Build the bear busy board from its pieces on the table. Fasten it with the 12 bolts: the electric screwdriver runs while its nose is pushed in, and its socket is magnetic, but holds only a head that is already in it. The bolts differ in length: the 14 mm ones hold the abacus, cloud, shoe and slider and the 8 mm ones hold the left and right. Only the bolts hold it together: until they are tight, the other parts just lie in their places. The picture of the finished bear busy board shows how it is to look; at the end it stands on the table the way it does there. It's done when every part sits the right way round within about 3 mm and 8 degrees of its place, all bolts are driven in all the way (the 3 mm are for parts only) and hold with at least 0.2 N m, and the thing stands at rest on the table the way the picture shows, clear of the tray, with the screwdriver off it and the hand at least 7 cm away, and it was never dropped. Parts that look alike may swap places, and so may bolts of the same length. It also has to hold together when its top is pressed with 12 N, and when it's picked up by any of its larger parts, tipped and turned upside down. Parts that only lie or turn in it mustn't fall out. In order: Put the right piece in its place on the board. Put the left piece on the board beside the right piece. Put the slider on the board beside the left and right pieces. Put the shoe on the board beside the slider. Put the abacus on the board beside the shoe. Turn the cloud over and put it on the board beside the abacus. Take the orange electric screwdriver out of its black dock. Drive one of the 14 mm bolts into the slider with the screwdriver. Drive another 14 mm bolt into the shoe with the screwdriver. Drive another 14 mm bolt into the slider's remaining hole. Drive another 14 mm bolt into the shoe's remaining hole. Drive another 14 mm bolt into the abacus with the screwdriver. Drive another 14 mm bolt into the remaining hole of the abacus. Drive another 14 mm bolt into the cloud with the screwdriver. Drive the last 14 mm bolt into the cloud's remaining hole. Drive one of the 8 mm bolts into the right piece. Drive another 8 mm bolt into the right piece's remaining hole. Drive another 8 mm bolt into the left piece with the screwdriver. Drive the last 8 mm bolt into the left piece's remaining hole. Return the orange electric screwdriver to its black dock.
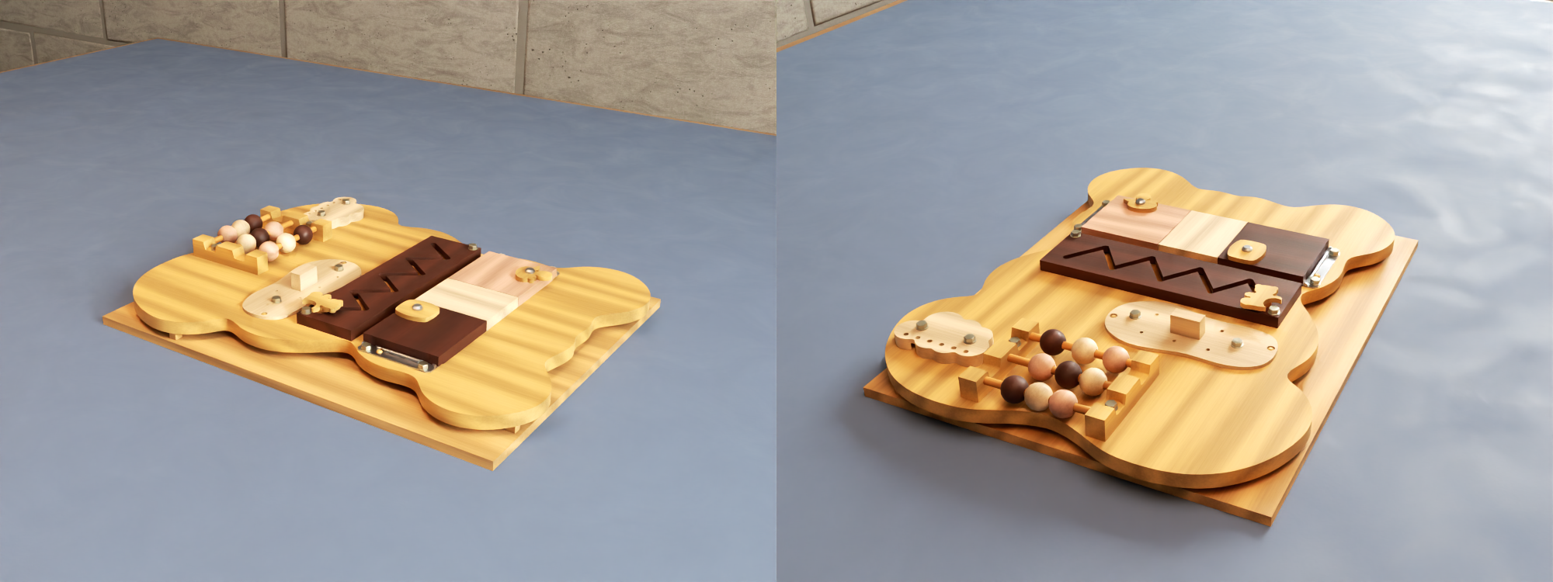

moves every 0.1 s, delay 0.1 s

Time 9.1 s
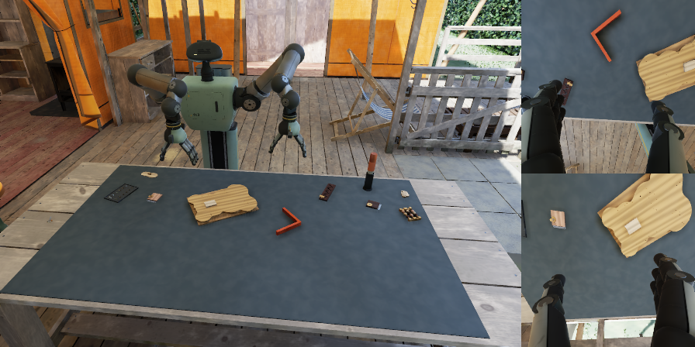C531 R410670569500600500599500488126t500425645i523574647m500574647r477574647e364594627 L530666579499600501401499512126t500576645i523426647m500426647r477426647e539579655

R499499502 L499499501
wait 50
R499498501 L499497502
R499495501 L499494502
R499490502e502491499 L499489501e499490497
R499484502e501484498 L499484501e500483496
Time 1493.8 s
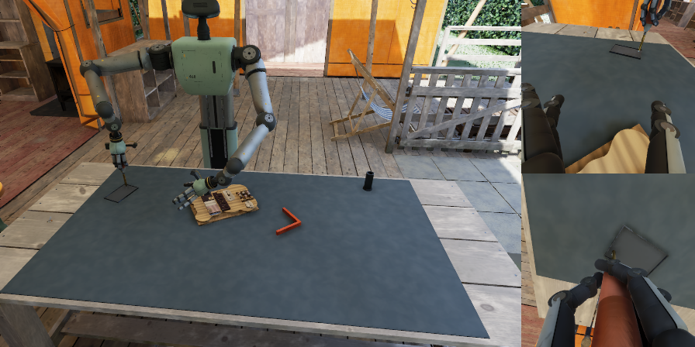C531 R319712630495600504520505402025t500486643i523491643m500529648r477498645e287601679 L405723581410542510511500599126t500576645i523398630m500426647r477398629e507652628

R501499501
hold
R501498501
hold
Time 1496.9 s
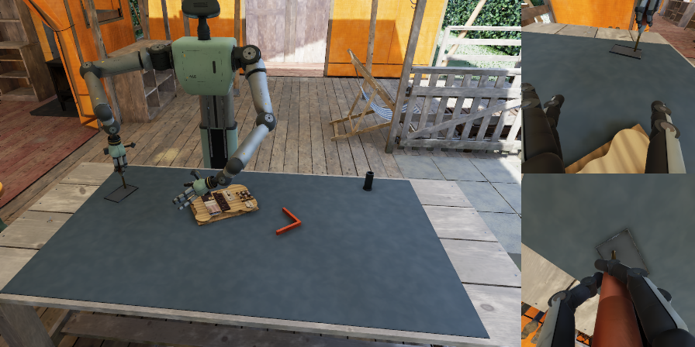C531 R318713622494600501573505431025t500486643i523491642m500528648r477497644e289602673 L405723581410542510511500599126t500576645i523398630m500426647r477398629e507652628

R500500480499462500500
R500500481499463500500
R501500481499463500500
R502500482499463501500e506498485
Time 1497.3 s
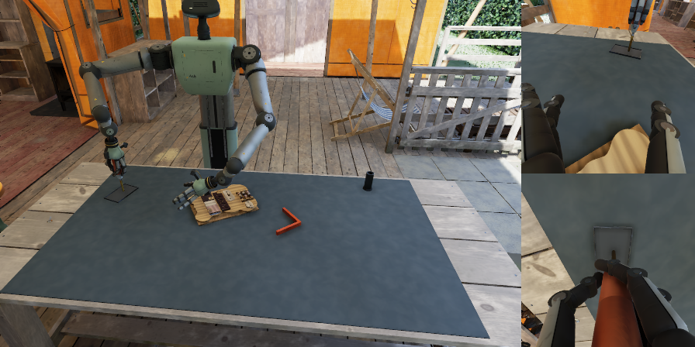C531 R317713613495600498598505481025t500486643i523491642m500529648r477497644e291601669 L405723581410542510511500599126t500576645i523398630m500426647r477398629e507651628

R502500481499463501500
R503499480499463500500
R503500480500463500500
R503500481500463500500
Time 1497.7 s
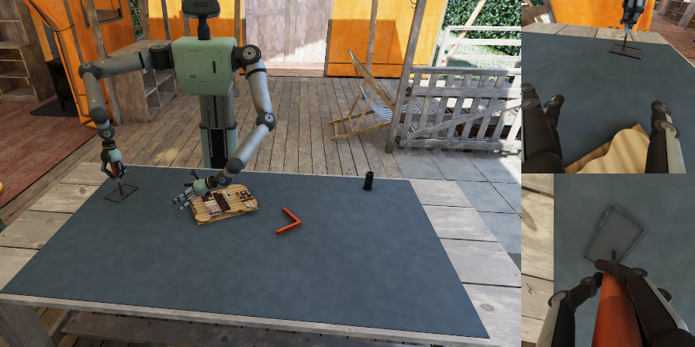C531 R318713605497600495593505536025t500486643i523491642m500529648r477497644e293600663 L405723581410542510511500599126t500576645i523398630m500426647r477398629e507652628

R503501482499463500500
R503502482499464500500e509497483
R503501483499470500500
R503500484499478500500
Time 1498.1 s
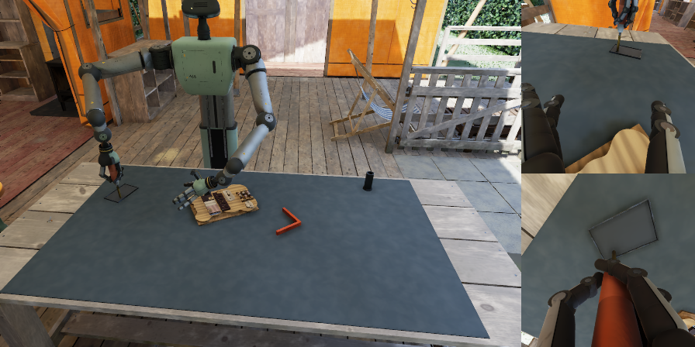C531 R319713597500600495562504579025t500486643i523491643m500529648r477497644e296599657 L405723581410542510511500599126t500576645i523398630m500426647r477398629e507651628

R503501488499488501500
R504500490499498501500
R506499493499504500500
R507499495498506500500
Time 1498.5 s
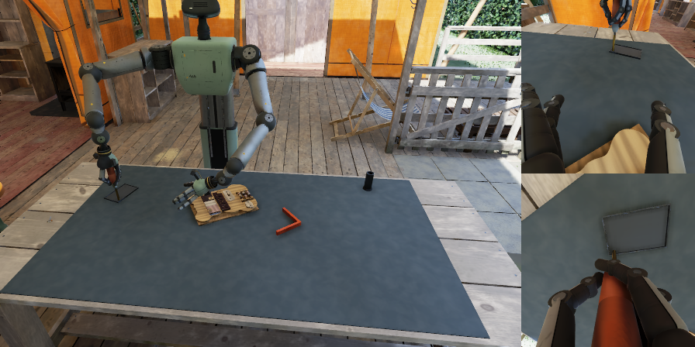C531 R320713592500600495551504586025t500487643i523491643m500529648r477498644e299599653 L405723581410542510511500599126t500576645i523398630m500426647r477398629e507651628

R507500498498505500500
R506500499498504499500t500526484
R505500499
hold
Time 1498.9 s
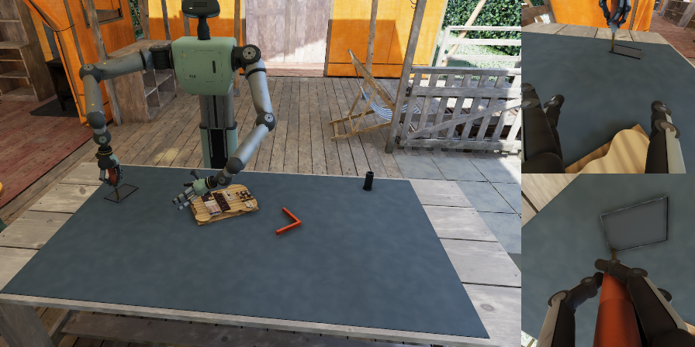C531 R321713591498600495557505582025t500487643i523491643m500529648r477498645e299600653 L405723581410542510511500599126t500576645i523398630m500426647r477398629e507651628

hold
hold
hold
hold
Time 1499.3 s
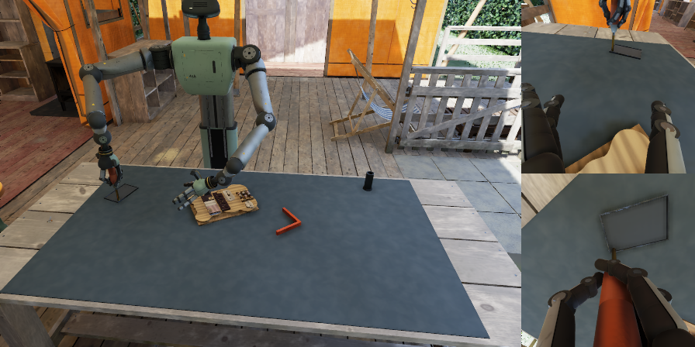C531 R321713591498600495557505582025t500487643i523491643m500529648r477498645e299600653 L405723581410542510511500599126t500576645i523398630m500426647r477398629e507651628

hold
hold
hold
R504500499498498498500
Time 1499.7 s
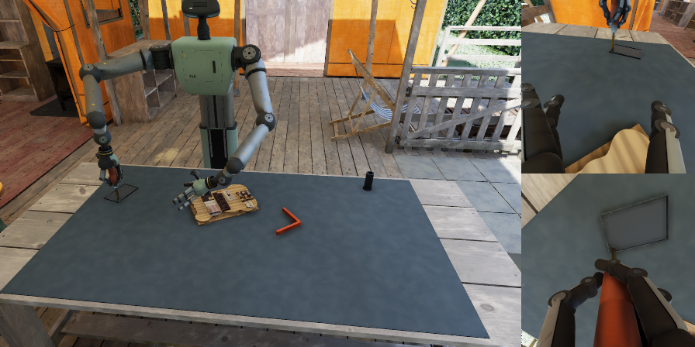C531 R321713591498600495557505582025t500487643i523491643m500529648r477498645e299600653 L405723581410542510511500599126t500576645i523398630m500426647r477398629e507651628

R505499499498495497500
R505499499498493497500
R506499499498490497500r500495498
R506498498498488497500
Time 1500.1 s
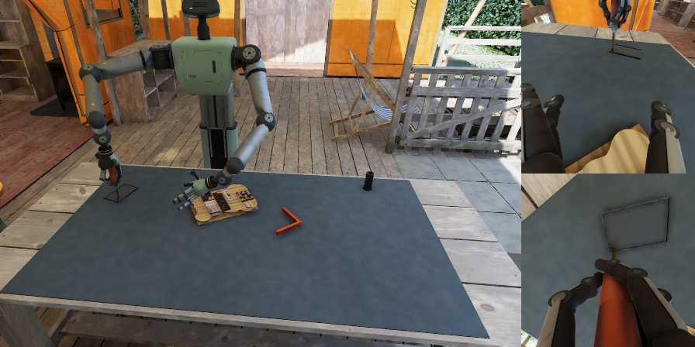C531 R321713591500600495550505587025t500487643i523491643m500529648r477498645e299599653 L405723581410542510511500599126t500576645i523398630m500426647r477398629e507651628

R506496498498489497500
R506494498498491497500r500494497
R506492499499493498500
R504490500499496499500i500499500
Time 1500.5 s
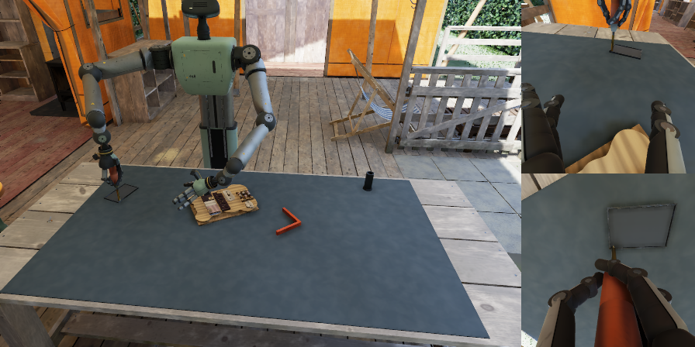C531 R323712590503600494536505593025t500487643i523491643m500529648r477498645e299598653 L405723581410542510511500599126t500576645i523398630m500426647r477398629e507651629

R503489500499498499500
R503491501
R503494500
hold
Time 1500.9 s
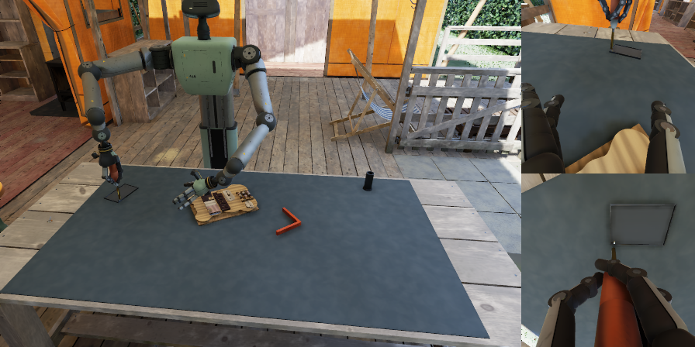C531 R324709590504600493534505594025t500487643i523491643m500529648r477498645e298597654 L405723581410542510511500599126t500576645i523398630m500426647r477398629e507651629

hold
hold
hold
hold
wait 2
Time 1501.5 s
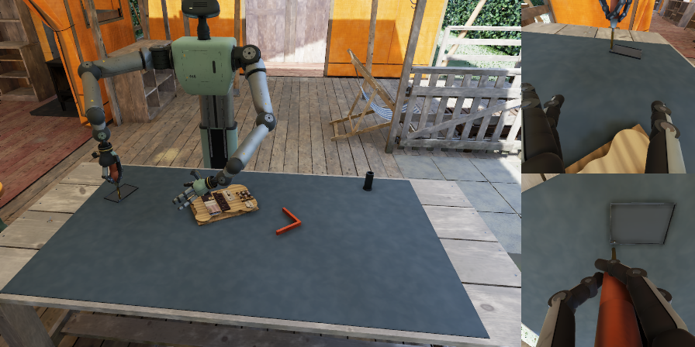C531 R324709590504600493534505594025t500487643i523491642m500529648r477498645e298597654 L405723581410542510511500599126t500576645i523398630m500426647r477398629e507651629

hold
hold
hold
Rt500526485
hold
hold
hold
Ri500499499
hold
hold
hold
hold
Rr500493497
hold
hold
hold
Rr500493496
hold
hold
Rr500494497
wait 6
R501497503500505500500
R501496506498512499500
R501494510496523497500e491499515
R500493514494534496500
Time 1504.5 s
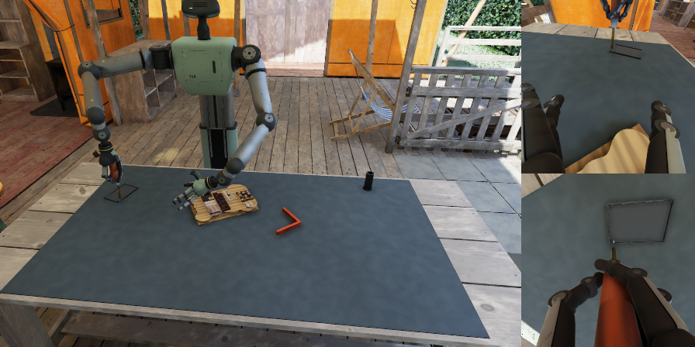C531 R324708591504599491546506589025t500487643i523491642m500529648r477498645e295597658 L405723581410542510511500599126t500576645i523398630m500426647r477398629e507651629

R501492516493541494500
R502493517493545492500t500525485
R502494516492546490500
R502496517492546489500
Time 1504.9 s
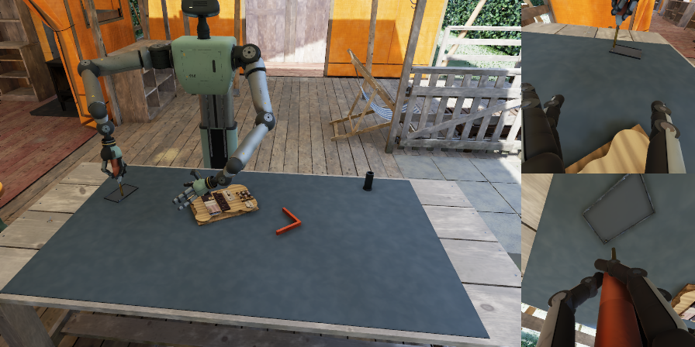C531 R324706597504597477590506543025t500487643i523491642m500529648r477498645e289599673 L405723581410542510511500599126t500576645i523398630m500426647r477398629e506651628

R501497517492546487500i500500501
R501497516492545485500
R501499517492544483500
R501501517491543481500i500499499
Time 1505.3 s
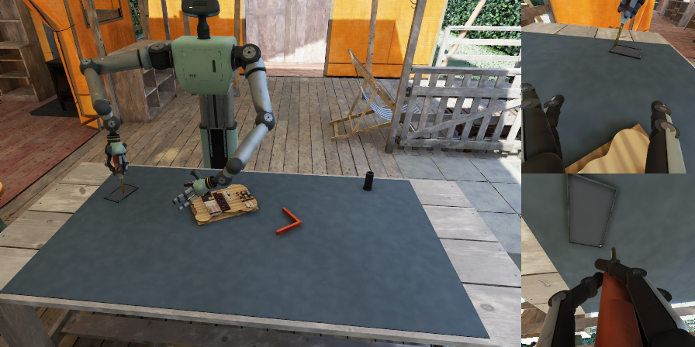C531 R324705604503593463596487475025t500487643i523491643m500529648r477498645e286599687 L405723581410542510511500599126t500576645i523398630m500426647r477398629e506651628

R501502517491543480500
R501502517491543478500
R501503516491540477500
R501504516491537477500
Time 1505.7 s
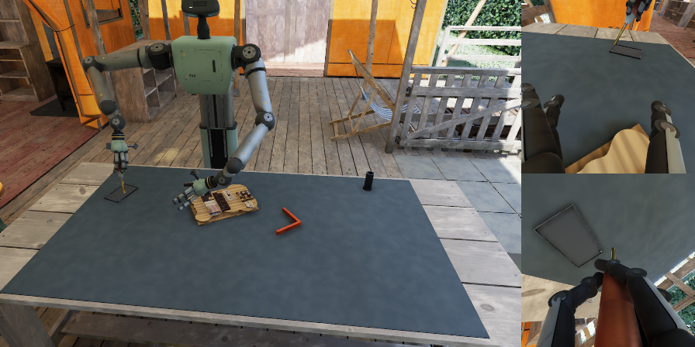C531 R324707611502586449553456427025t500487643i523491642m500529648r477498645e285599698 L405723581410542510511500599126t500576645i523398630m500426647r477398629e506651628

R501506517491537476500
R501508517491538473500
R502510516490537471500
R502510515490536470500
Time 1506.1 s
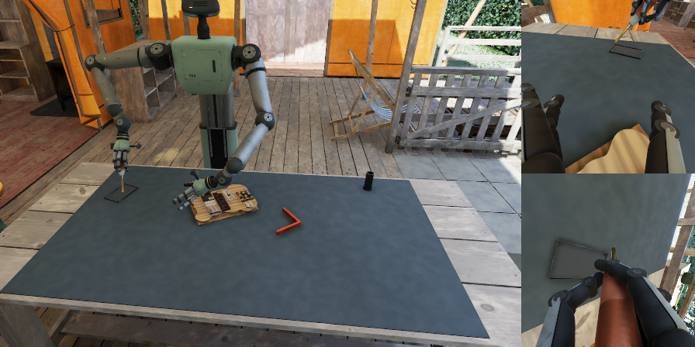C531 R324710617501578437486438423025t500487643i523491642m500529648r477498644e285600702 L405723581410542510511500599126t500576645i523398630m500426647r477398629e506651628

R502511516490535469500e502514492
R501511516489534468500
R501512515489533466500
R502515517490531466500
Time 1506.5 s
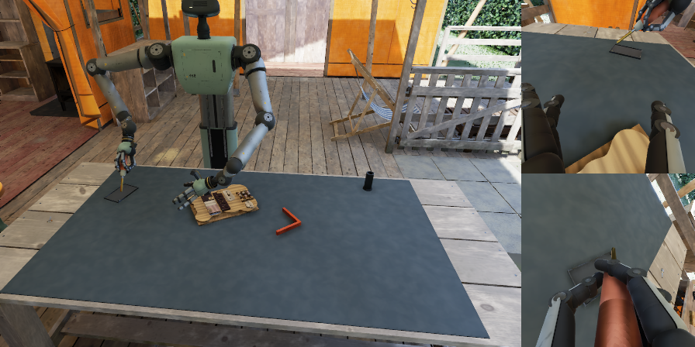C531 R325716623499567426424451457025t500487643i523491642m500529648r477498645e286607699 L405723581410542510511500599126t500576645i523398630m500426647r477398629e506651628

R502514514491525471500
R501515511493519477500
R501512506496512486500
R501507504498505495500
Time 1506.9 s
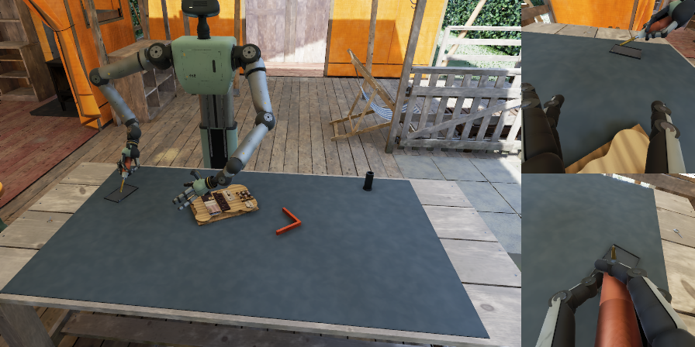C531 R325723629498558419402485491025t500487643i523491642m500529648r477498645e289618696 L405723581410542510511500599126t500576645i523398630m500426647r477398629e506651628

R501503502499502499500
hold
hold
hold
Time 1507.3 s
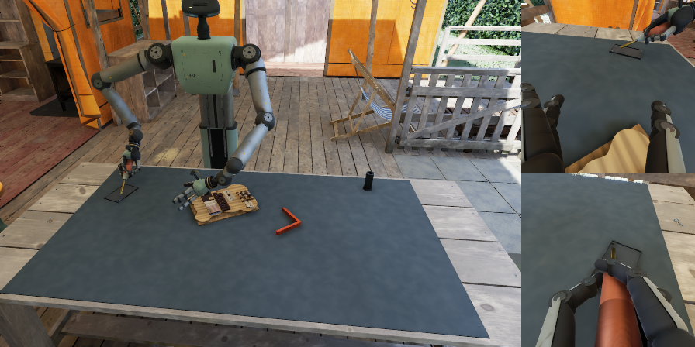C531 R325725629497557418401487495025t500487643i523491642m500529648r477498644e289620695 L405723581410542510511500599126t500576645i523398630m500426647r477398629e506651628

hold
hold
hold
hold
Rr500493496
hold
Rr500493497
Rr500494497
hold
hold
hold
Rm500470489
hold
hold
hold
hold
hold
hold
hold
hold
hold
hold
hold
Rt500525486
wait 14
R501500499
R501501496
R502502492
R502503490
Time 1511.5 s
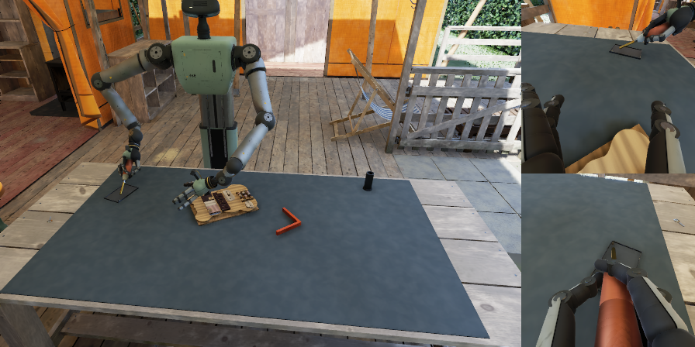C531 R325725627497557418401487495025t500487643i523491642m500529648r477498644e290620694 L405723581410542510511500599126t500576645i523398630m500426647r477398629e506651628

R502504492
R501504495
R501505496501499500500
R501504497
